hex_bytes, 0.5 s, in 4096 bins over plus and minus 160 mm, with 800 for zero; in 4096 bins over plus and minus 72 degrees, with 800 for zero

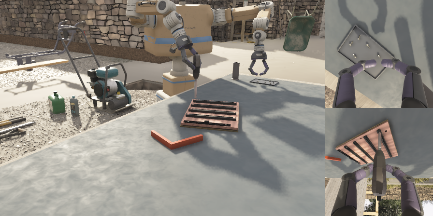R 147 252 1302, 43 82 -38, 67 -1 74, 22, tips 0 -19 145, 0 20 145. L 579 394 1736, 1 98 -21, -100 -1 -9, 10, tips 0 14 130, 0 -13 131. Base. Camera 1196, 0 33 95, 100 0 0

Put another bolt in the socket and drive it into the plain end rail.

800800800800800800F188008008008008008007E97F5851800800800EC1800800800800800800800800800
